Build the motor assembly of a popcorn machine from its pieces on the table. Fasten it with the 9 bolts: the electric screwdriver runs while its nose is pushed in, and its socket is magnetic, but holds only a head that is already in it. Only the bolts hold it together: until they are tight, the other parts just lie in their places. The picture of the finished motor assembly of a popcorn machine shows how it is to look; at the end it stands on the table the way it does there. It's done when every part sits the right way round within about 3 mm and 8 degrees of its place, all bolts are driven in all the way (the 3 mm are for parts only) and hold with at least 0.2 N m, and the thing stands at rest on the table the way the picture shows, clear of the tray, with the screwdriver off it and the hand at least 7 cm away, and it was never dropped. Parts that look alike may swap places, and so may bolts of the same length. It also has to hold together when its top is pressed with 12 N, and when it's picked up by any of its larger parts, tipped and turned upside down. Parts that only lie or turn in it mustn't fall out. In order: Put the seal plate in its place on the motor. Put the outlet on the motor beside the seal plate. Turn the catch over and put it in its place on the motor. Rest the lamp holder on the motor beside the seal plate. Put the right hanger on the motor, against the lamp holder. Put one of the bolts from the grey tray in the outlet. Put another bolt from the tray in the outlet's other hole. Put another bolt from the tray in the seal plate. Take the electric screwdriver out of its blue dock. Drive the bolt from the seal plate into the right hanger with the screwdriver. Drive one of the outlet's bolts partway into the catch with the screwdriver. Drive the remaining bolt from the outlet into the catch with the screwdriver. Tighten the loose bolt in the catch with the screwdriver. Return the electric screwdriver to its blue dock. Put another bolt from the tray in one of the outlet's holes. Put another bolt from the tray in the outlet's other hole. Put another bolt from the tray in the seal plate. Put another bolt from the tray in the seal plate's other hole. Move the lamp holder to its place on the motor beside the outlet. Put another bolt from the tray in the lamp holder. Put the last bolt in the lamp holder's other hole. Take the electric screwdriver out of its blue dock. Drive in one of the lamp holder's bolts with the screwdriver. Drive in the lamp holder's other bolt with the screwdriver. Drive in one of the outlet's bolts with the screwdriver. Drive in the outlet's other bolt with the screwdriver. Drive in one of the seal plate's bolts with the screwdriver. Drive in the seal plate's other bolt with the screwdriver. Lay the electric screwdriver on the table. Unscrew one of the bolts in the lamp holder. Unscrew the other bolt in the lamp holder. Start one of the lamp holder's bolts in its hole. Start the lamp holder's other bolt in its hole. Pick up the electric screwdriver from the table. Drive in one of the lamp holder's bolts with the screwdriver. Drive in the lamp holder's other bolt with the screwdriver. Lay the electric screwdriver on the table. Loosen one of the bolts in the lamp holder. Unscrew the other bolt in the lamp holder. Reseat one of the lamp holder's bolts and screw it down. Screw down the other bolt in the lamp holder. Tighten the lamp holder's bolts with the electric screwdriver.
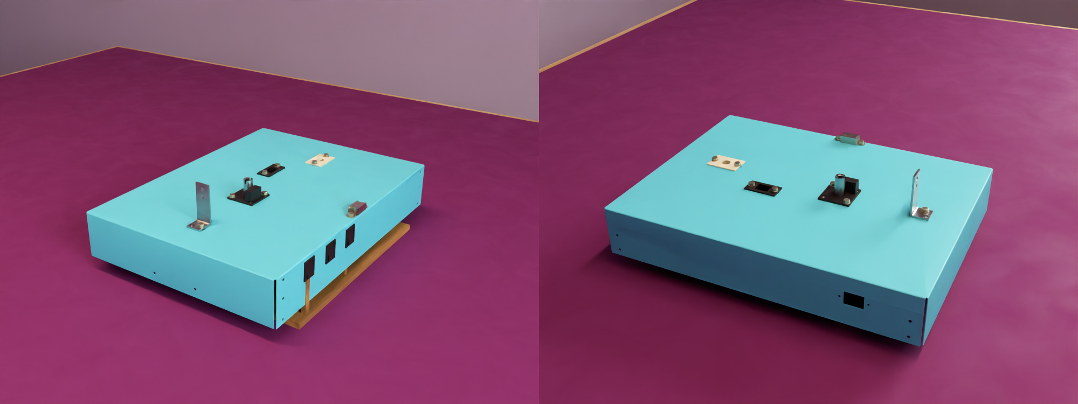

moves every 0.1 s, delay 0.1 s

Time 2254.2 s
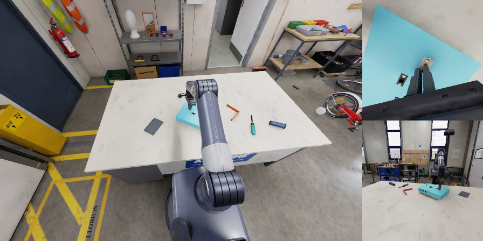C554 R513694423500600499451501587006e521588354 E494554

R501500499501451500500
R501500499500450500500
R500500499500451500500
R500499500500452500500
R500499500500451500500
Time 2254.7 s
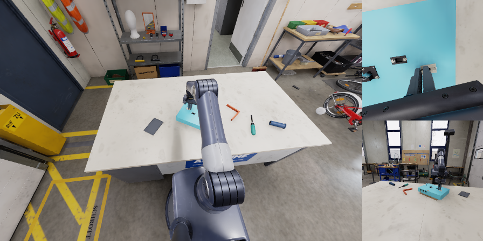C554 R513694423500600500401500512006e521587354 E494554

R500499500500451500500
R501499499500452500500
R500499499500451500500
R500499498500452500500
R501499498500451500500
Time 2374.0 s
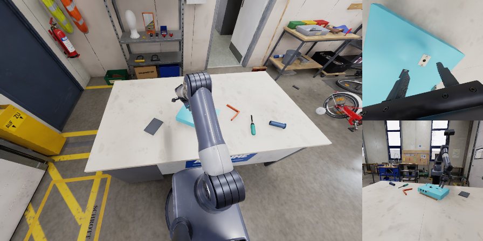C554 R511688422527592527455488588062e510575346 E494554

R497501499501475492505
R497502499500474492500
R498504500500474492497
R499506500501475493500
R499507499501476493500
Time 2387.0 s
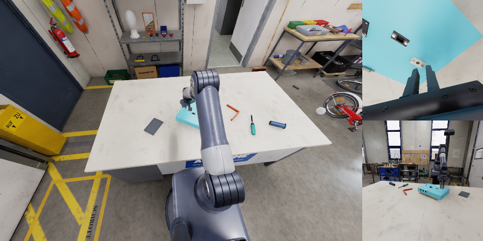C554 R507689424499595531413515452017e517573346 E494554

R500500501493474496500
R500500501493473496503
R500500501493473495500
R501500501494474495496
R501501500494474496500
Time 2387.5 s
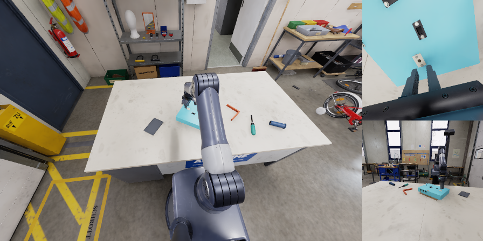C554 R507690425495599515454511412020e519579350 E494554

R501501500493474496500
R501501500493474495500
R501502501494476496500
R502505501495479497500
R502507500496485497500
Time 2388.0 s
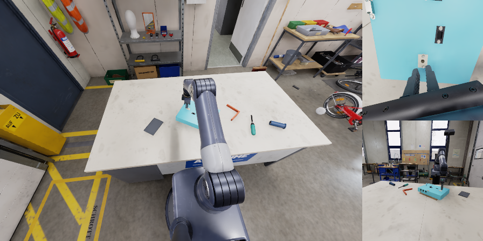C554 R507692426499600501499501400016e518588353 E494554

hold
R501500499500499500500
hold
hold
hold
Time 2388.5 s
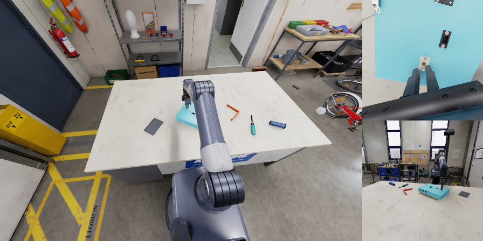C554 R508693426500600499505499400016e518590354 E494554

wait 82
R500500499
R500502499
R500503499
R500503499
R500503499
hold
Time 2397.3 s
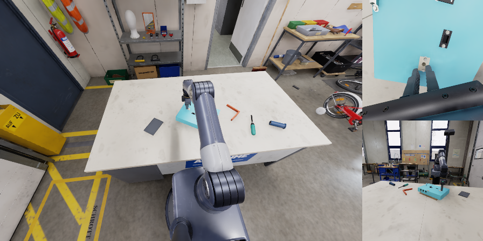C554 R507694426500600499505499400016e518591354 E494554

R500500500
hold
hold
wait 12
R501500499
hold
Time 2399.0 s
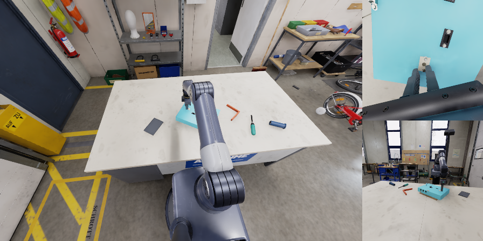C554 R507695426500600499505499400016e518591354 E494554

hold
R501499499
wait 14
R501499499500500500497
hold
R500499499500500500497
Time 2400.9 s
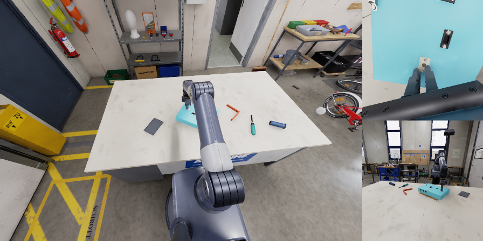C554 R507695426500600499505499400013e518591354 E494554

R500499499
R500499500501500500497
hold
hold
hold
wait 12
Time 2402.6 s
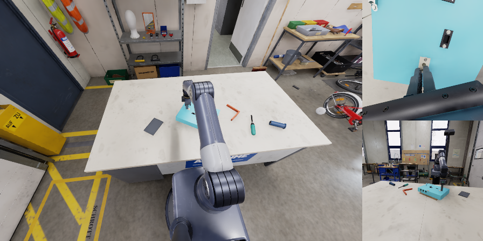C554 R507695426500600500505500400007e518591354 E494554

hold
hold
R501500499500500500497
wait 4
R501500499500511500504
R501500499500528500500
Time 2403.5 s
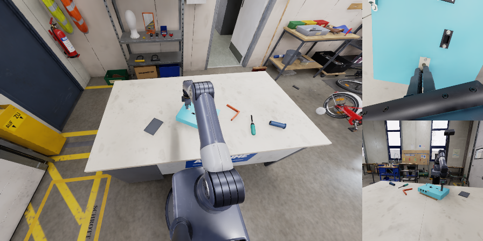C554 R507695426500600500503500400006e518591354 E494554

R500500499500537500500
R500500499500539500500
R501500499500539500500
R501500499500539500500
R501499499500539500500
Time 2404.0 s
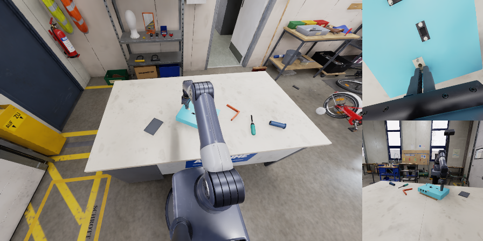C554 R507695426500600499438500422006e518592354 E494554

R501500499500539500500
R501500499500539500500
R501500499500539500500
R501500499500539500500
R501500499500539500500
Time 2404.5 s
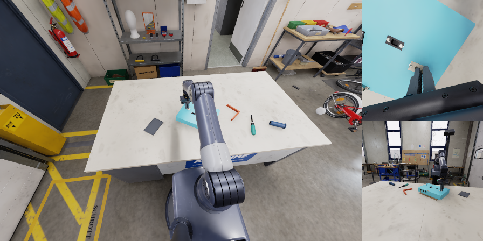C554 R507695426500600499401500485006e518592354 E494554

R501500499500539500500
R501499499500539500500
R501500499500539500500
R501500499500538500500
R501500499500538500500
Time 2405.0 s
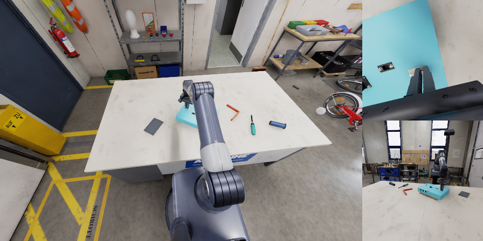C554 R507695426500600499417500557006e518592354 E494554

R501500499500539500500
R501500499500539500500
R501500499500539500500
R501500499500539500500
R501500499500538500500
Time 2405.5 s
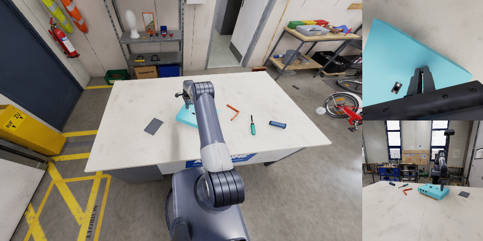C554 R507695426499600499478500598006e518592354 E494554

R500500499500538499500
R500500499499539499500
R500500499500539500500
R501500499500539501500
R501500499500539500500
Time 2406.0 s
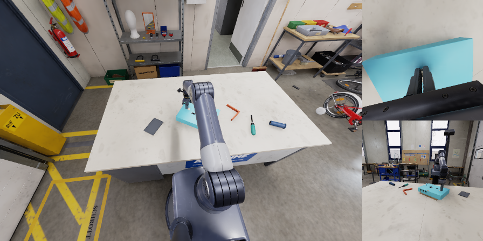C554 R507695426500600499543501590006e518592354 E494554

R500500499500538500500
R500500499500527500500
R500500499500511500500
hold
hold
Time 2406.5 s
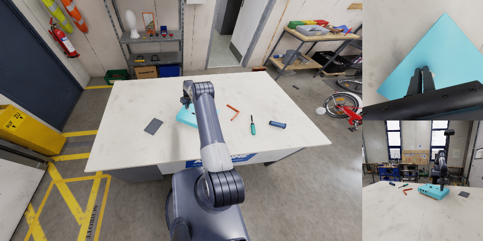C554 R507695426500600499584501555006e518592354 E494554

hold
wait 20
R500499499
hold
R500498499
R500497499
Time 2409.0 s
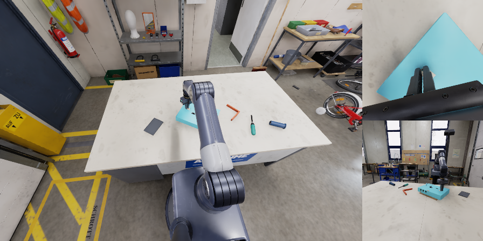C554 R507695426500600499583500555006e518591354 E494554

hold
R500499499
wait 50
R501499499
hold
R501498499
hold
hold
hold
hold
hold
hold
hold
hold
hold
hold
hold
hold
hold
hold
hold
hold
hold
hold
hold
hold
R501498499500500500490
R501499499
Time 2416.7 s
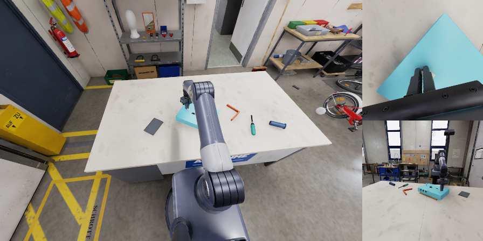C554 R511693424499600499583501555006e522590352 E494554

R500499499500500500514
R500500499500500500508
hold
hold
hold
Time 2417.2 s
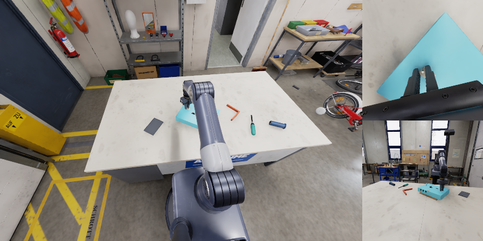C554 R507695426499600499583501555014e518592354 E494554

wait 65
R501498499
R501489498
R503479497500500501504
R513473492499501505500
R525473487499501509508
R534475481499501513500
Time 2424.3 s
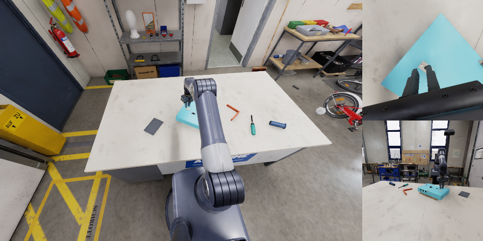C554 R511686423495600499584505554022e523581351 E494554

R539479477499502516510
R541483477500504517500
R542486479502504517510
R543488480505505517500
R545490479507507518508
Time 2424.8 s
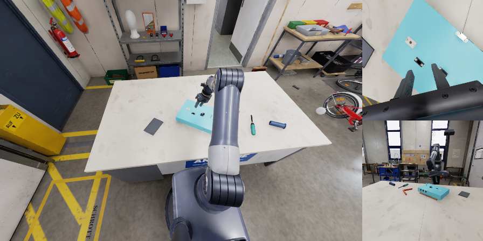C554 R530677413468595501582527551045e540570346 E494554

R545492480509509517500
R544493481512510515504
R545494482514512513500
R545494483514513511500
R545497483515514509500
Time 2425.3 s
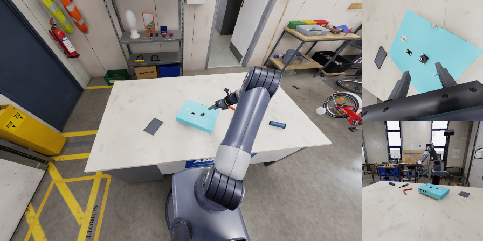C554 R556674399444578527579542544057e564566331 E494554

R546500482516516506500
R548503481516517503500
R549504482515517500504
R551504483514518498500
R552504484513518496500
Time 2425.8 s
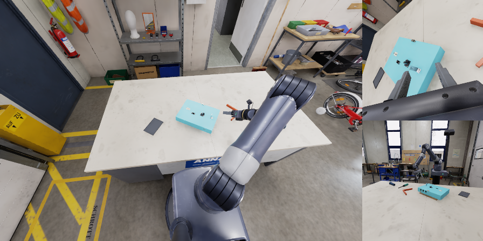C553 R585675390453558567588538529061e585568318 E494554

R550505484511518493497
R548508482509518491500
R548511480507517490500
R548514479505517489500
R548519480503516489500
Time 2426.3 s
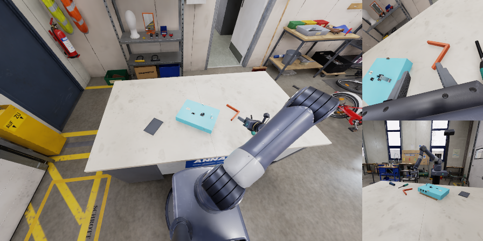C553 R613679380487548587598521503058e597573310 E494554

R546522482502515489500
R540526485501512490500
R534529487500510492500
R524528491499507494500
R515526496499505496500
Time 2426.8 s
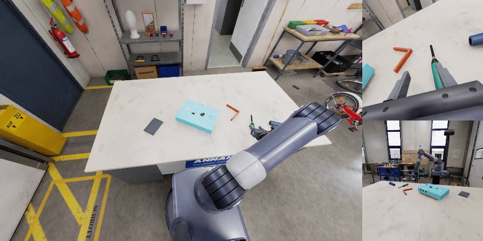C553 R636693371517545588598504480058e606587307 E494554

R507522502
R502517506
R500509505
hold
hold
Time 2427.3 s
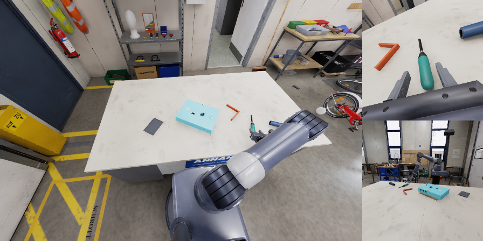C553 R639703372520545587597501476058e607595309 E494554

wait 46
R500500500
R501502501
R501503502
R500503503
R500503503500501500500
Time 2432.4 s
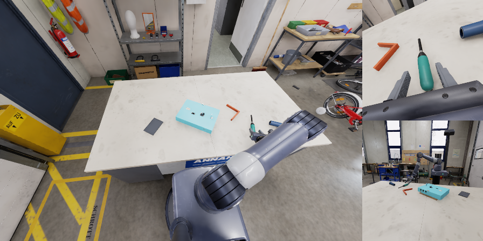C553 R639704373520546587597501477058e607596310 E494554

R501503503
R501503503
R501502503
R501502503
R501503503
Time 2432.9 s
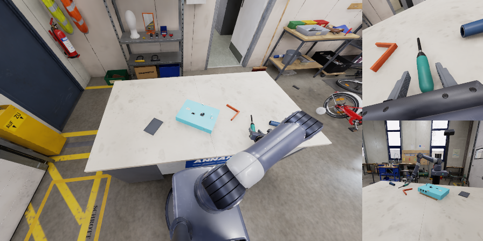C553 R640706375521546586597501476058e607598311 E494554

R501504503
R501503503
R501503504
R500502504
R500502504
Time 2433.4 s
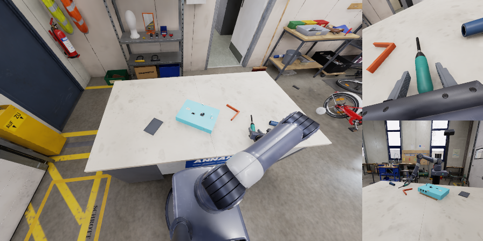C553 R641708377521546586597501476058e607601312 E494554

R500502503
R500503503
R500503504
R500503504
R500503503
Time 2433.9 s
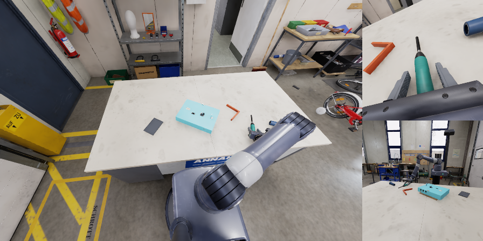C553 R641710380521546586597501476058e606603313 E494554

hold
R499501499
hold
hold
R500499500
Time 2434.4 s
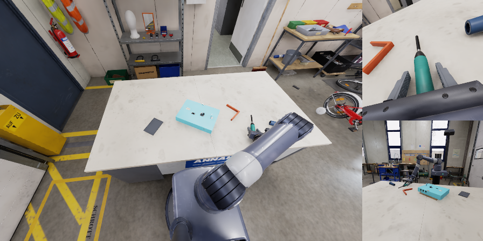C553 R642711380521546586597501476058e607604314 E494554

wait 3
R499499499500500500460
R499499499500500500460
R500499500500500499460
R500499500500500499460
R499499500500500500465
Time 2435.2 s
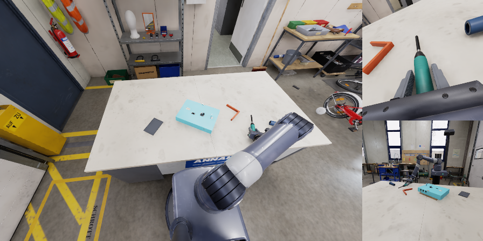C553 R642711380521546586597501476031e606604314 E494554

hold
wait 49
R500498499
R500488500
R501476501
R501468501500497496500
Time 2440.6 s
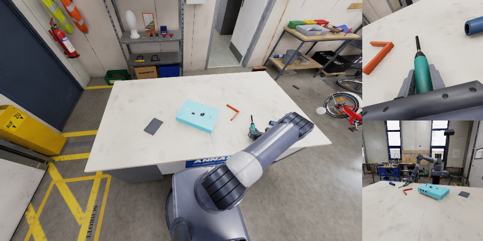C554 R642708380521546586597501476031e606599313 E494554

R500468501499494491500
R500475501499490486500
R499484502498486481500
R499487502498484478500
R498488502498483477500
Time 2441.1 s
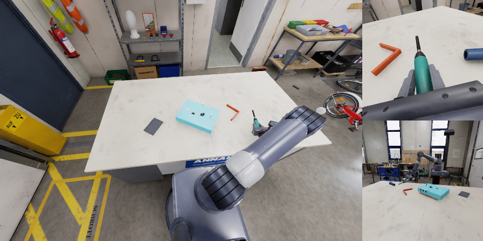C553 R642695381517544588597476494031e605591311 E494554

R499489502498484478500
R500489502499485478500
R500490502499484477500
R500491502499484478500
R499491502500485478500
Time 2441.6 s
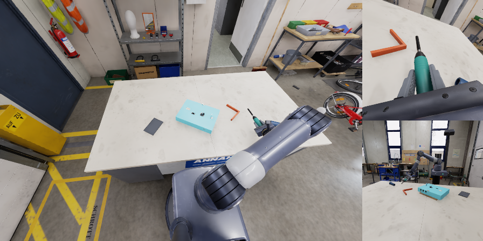C553 R642690382509542590578441520031e605589309 E494554

R498491502500485477500
R498491501500485478500
R499490501500485478500
R499490502500485478500
R500491502500485478500
